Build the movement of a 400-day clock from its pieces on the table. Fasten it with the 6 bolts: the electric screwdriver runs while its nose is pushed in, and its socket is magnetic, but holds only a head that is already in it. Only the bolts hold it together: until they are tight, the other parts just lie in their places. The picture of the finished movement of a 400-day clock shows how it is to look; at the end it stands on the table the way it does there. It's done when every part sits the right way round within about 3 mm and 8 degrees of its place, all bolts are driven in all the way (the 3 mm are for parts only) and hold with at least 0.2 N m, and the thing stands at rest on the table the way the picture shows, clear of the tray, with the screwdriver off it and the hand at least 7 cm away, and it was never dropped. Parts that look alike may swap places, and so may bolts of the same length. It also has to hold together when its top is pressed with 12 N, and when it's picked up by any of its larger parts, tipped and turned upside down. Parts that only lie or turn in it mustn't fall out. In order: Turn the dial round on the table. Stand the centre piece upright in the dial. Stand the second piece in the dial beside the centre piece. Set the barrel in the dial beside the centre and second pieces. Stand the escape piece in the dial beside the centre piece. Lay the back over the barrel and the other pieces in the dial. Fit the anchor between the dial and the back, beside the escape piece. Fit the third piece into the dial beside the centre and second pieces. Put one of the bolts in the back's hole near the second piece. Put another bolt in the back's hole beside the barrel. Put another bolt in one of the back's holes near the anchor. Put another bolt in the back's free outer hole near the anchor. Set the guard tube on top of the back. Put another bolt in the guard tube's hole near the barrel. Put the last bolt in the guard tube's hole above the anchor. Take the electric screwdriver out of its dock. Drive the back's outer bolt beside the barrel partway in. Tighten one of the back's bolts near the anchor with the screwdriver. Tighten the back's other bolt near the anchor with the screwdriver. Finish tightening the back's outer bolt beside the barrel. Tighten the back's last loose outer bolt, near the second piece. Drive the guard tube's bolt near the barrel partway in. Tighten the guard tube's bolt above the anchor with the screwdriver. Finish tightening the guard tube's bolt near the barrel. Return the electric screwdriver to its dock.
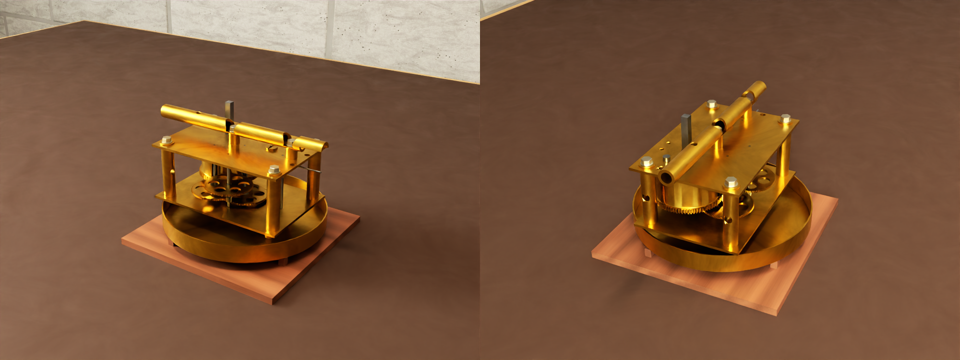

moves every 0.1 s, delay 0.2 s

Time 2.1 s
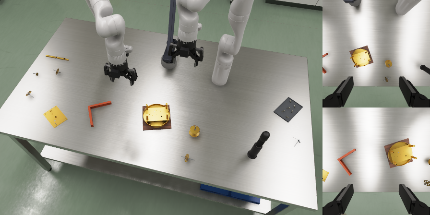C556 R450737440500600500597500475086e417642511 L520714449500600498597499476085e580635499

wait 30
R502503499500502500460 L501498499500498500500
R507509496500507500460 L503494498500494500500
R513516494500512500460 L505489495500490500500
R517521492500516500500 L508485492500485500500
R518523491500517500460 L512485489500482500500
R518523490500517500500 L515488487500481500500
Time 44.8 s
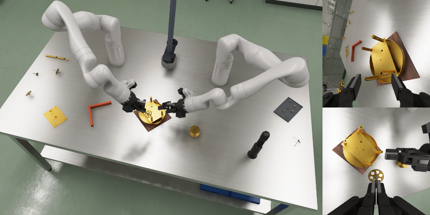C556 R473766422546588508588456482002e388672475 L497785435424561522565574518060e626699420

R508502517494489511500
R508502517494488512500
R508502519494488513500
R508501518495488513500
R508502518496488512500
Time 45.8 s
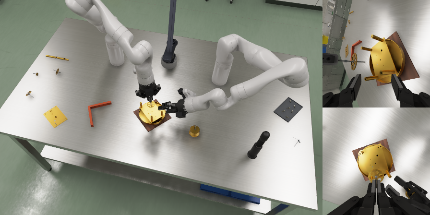C556 R481769441505600500596495528002e415658482 L497786435424561523565574518060e626699420

R501524503500498502500
R500524501
R500519501
R500512500
R500507500
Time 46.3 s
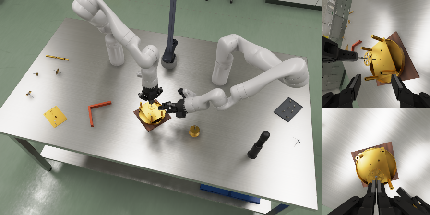C556 R482779443500600500594500533002e421661478 L497786435424561522565574518060e626699420

hold
hold
hold
hold
hold
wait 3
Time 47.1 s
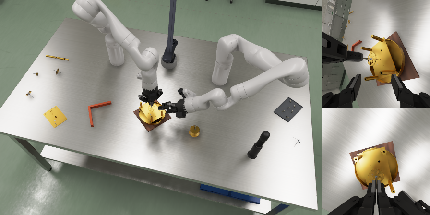C556 R482782443500600500594500533002e422662477 L497786435424561522565574518060e626699420

hold
hold
hold
hold
hold
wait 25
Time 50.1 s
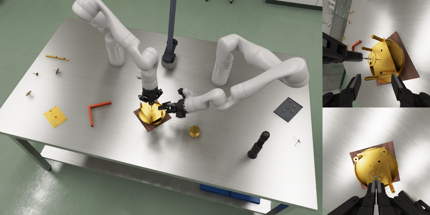C556 R482782443500600500594500533002e421662477 L497786435424561522565574518060e626699420

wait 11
R500501500
R500502501500501501500
R500503501
R501503501
R500502500500501500500
hold
hold
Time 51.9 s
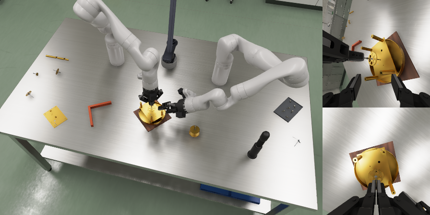C556 R482783443499600500595501532002e422663476 L497786435424561522565574518060e626699420

hold
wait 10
R501500499
R501500499501500500500
hold
hold
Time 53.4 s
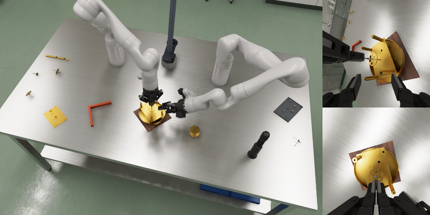C556 R482783443499600500595501531002e423663476 L497786435424561522565574518060e626699420

hold
hold
Re497502498
R500501500
R500502500
R500503500
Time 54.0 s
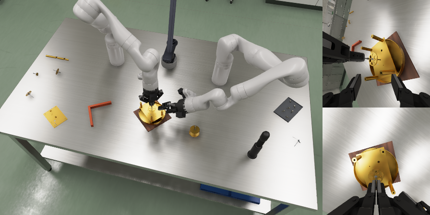C556 R482783443499600501595501531002e422663475 L497786435424561522565574518060e626699420

R500502500
hold
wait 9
R500501500
R500503500
R500505500
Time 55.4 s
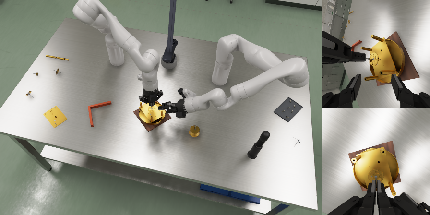C556 R482784443499600501595500531002e422664475 L497786435424561522565574518060e626699420

R500507500
R500507501
R500507501499500499500
R500507500
R499507500
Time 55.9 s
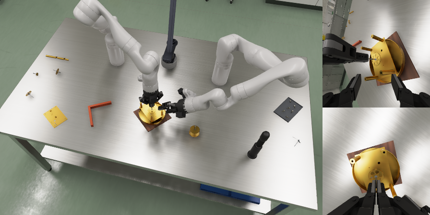C556 R482786443499600501595501531002e422665474 L497786435424561522565574518060e626699420

R499506500
R500505500500501501500
R500504500501501502500
R500502500502500503500
R500501500502500503500
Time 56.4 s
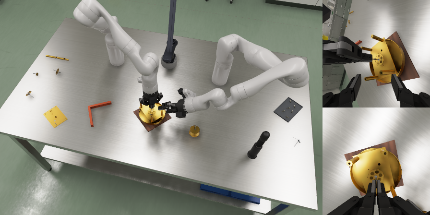C556 R482790443500600500595500531002e423666473 L497786435424561522565574518060e626699420

R500500501502500503500
R499500501
hold
R500500499
hold
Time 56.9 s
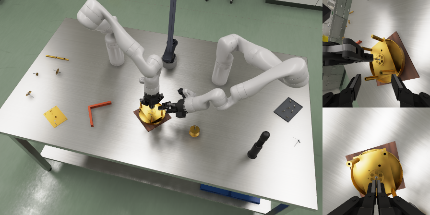C556 R482790443495600503595503531002e426668471 L497786435424561523565574518060e626699420

hold
Re496502498
hold
hold
hold
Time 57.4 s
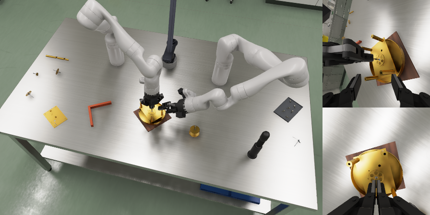C556 R482790443495600503595503531002e425668471 L497786435424561522565574518060e626699420

hold
hold
R500500500500500500509
hold
hold
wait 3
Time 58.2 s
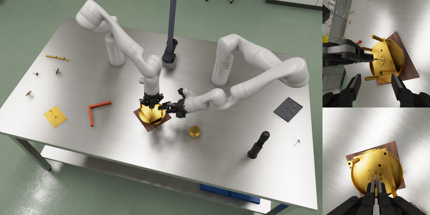C556 R482790443496600503595503531005e424669470 L497786435424561522565574518060e626699420

R500500500
hold
hold
hold
hold
R500500500500500500503
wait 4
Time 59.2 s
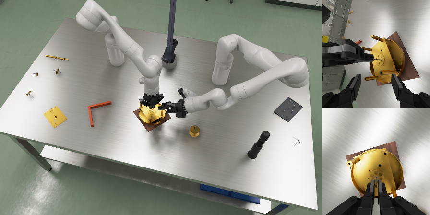C556 R482790443496600503595503531006e424669470 L497786435424561522565574518060e626699420

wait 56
R500498500
R500495500
R500489500
R500483500
R500475500
R499467500
R492467502500501501540
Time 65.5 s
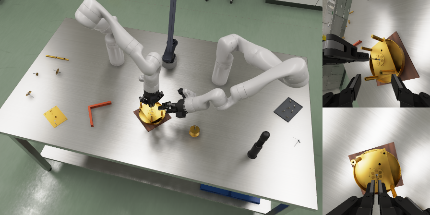C556 R482785443496600503595503531006e424667472 L497786435424561522565574518060e626699420

R481475503500503502540
R468487506501505503540
R456497508501506503530
R451502510500507504500
R449505511500507504500
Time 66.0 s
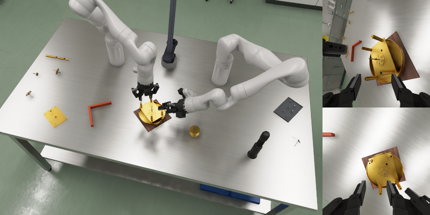C556 R472772445493600503596506526047e418659480 L497786435424561522565574518060e626699420

R450504511499507504500
R448504510500507505500
R449504511500507505500
R447505511499507505500
R447504511499507504500
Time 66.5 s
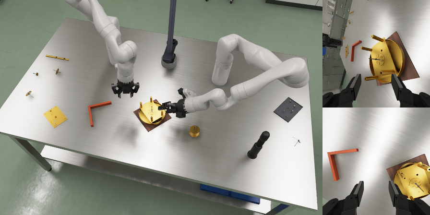C556 R446775450486599504598513514051e408653490 L497786435424561522565574518060e626699420

R448503511499507504500
R448503511499507505500
R447504512499507505500
R449504511499507504500
R453505510499507504500
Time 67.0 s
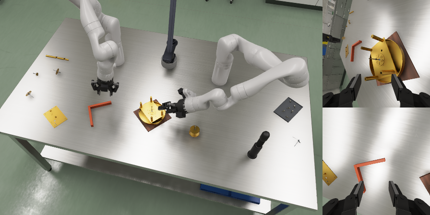C556 R418777455479598504598521501051e400649501 L497786435424561522565574518060e626699420

R455504509498506504500
R451504510498506505500
R447504510498507505500
R447504510498507505500
R447504511498507505500
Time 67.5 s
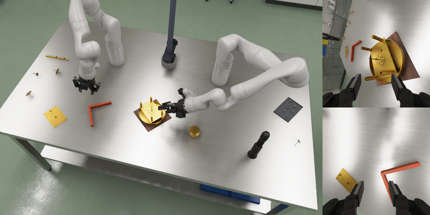C556 R392779460472596504595528489051e394647508 L497786435424561522565574518060e626699420

R448503511498507505500
R448504512498507504500
R449504511497507504500
R448505511497507505500
R447504510497507505500
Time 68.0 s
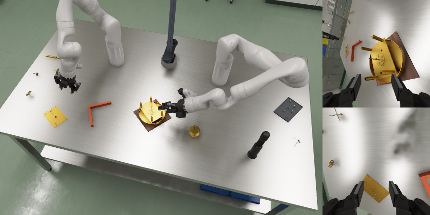C556 R364782465466594505590535475051e388647513 L497786435424561522565574518060e626699420

R447504510497507505500
R449503509497506505500
R450504509497506505500
R449504510497506505500
R450504510497506505500
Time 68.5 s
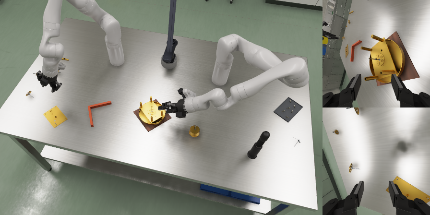C556 R337784470459591505584540463051e381649515 L497786435424561522565574518060e626699420

R452504510497506505500
R460503507497505504500
R474502505498503503500
R487500502
R495500500
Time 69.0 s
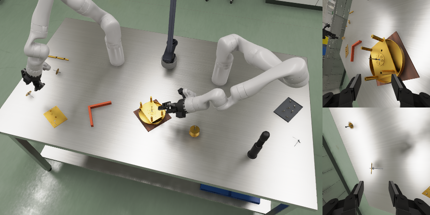C556 R313786475453588505576544452051e372653515 L497786435424561522565574518060e626699420

hold
hold
hold
hold
hold
hold
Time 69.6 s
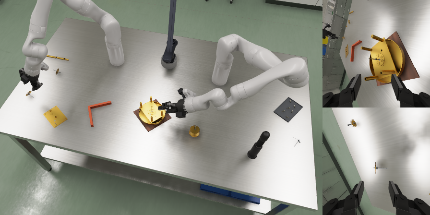C556 R311786475452588505576544452051e371654515 L497786435424561522565574518060e626699420

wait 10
R499500501
hold
hold
hold
hold
hold
R498504500500501500463
R494511502
R491520503500502500500
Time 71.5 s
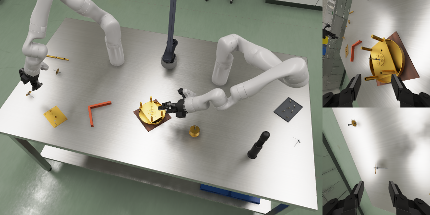C556 R311786475452588505576544452051e371654516 L497786435424561522565574518060e626699420

R488524504500503500500
R488525503
R488522504
R490517502
R493513501
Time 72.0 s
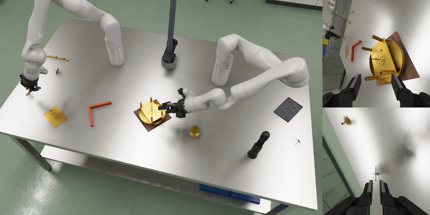C556 R306796477452588507574544449014e365660510 L497786435424561522565574518060e626699420

R495509501
R497506501500501500500
R498502500500501500487
R500501500500500500500
hold
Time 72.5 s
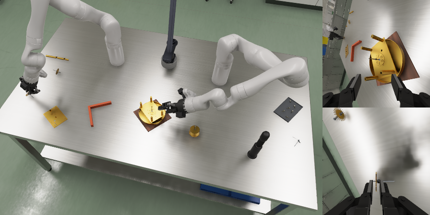C556 R302802478452588507574544449014e361664507 L497786435424561522565574518060e626699420

hold
hold
hold
hold
hold
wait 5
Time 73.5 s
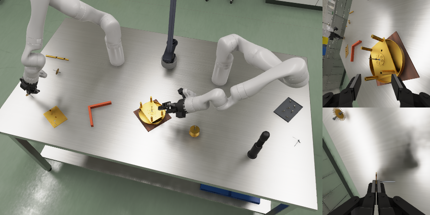C556 R302803478452588507574544449001e361665507 L497786435424561522565574518060e626699420

Re506499494
hold
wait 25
R500499500 L500499500
R500494500 L497489499502498500500
R501488500 L494477497504497500500
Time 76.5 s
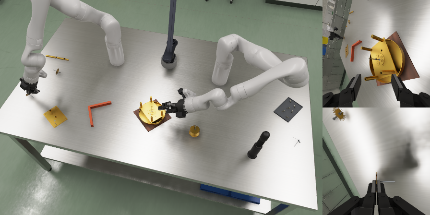C556 R302803478452588507574544449001e363664506 L497786435424561522565574518060e626699420

R508484497500500498500 L491468496505496500500
R518483492500499496500 L489465496506495500500
R529485487499498494500 L483462495507494501500
R538488485499498492500 L478460493508494501460
R544491483499497490500 L476465493507495501460
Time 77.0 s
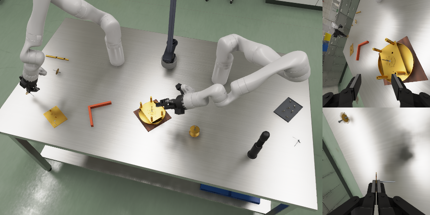C556 R306797476454589507575542449001e365660510 L494774434423560522564572527060e625692423

R546491481499497489500 L475472491506495501460
R547491481499497489500 L469478489507495501469
R547491481499497489500 L461481486508494501500
R549491480499497489500 L458492484509494501500
R549491480499497489500 L458503483508494501500e464510483
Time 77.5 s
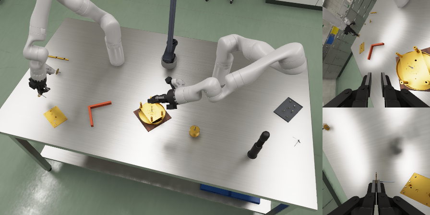C556 R328791468469595503583529453001e369655516 L481757429420556522559568543020e617684424

R549490479498497489500 L465513487507495501500
R549490480498497489500 L472516491506496501500
R549490480498497489500 L483516493504496501500
R550491480498496488500 L490512496503497501500
R550491480498496488500 L496507499
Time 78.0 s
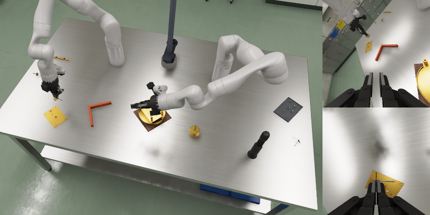C556 R353786458486599499589512457001e371653517 L462759422417552522554562557013e600689415

R549491480498497489500
R549490479498497489500
R549491479498497489500
R548491480497497489500
R549491480497497489500
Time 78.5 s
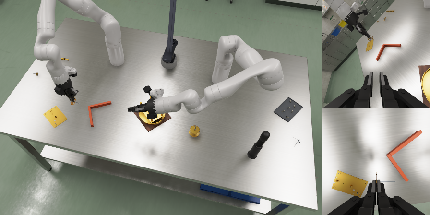C556 R379780448506600496592493462001e370654516 L459762421416551521552561560013e598693413

R549491480497496489500
R549490480497496490500
R548489480497497490500
R548489481497497490500
R546490481497497490500
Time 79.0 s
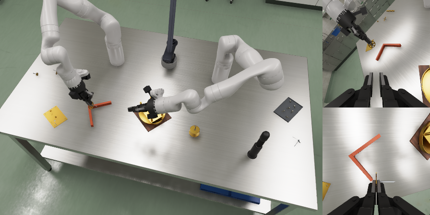C556 R405775438524597492592474469001e369657511 L459762421416551521552561560013e598693413

R546490481497497490500
R544491482497497490500e499510484
R542491483496498491500
R532493487497498493500
R521496492498499495500
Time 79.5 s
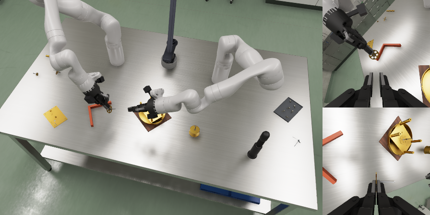C556 R429769428541591489587458475001e368662502 L459762421416551521552561560013e598693413

R509498496
hold
hold
hold
R500500500
